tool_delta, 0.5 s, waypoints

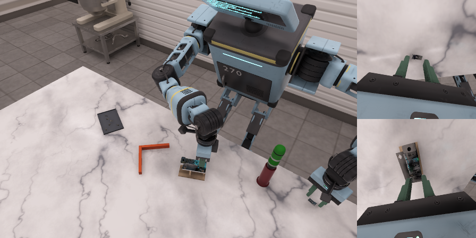R 97 713 487, 0 100 0, 19 0 98, 27. L 500 772 367, -1 100 0, -55 -1 83, 37. Base. Camera 798, 1 71 70, 100 -1 0

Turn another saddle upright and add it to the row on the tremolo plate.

R501500506500500500473
